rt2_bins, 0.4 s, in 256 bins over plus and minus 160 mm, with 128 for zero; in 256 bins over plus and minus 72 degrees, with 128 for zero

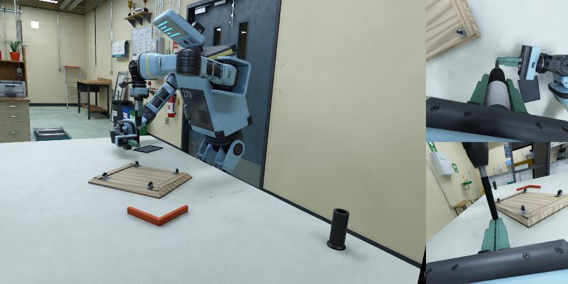R 450 91 78, -17 98 -4, 99 17 0, 1. L 448 101 233, 0 0 -100, 0 -100 0, 31. Base. Camera 966 1506 419, -55 -81 -20, -83 55 6

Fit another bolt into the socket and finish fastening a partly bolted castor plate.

0 128 128 128 128 128 128 217 128 128 128 128 128 128 254 128 128 128
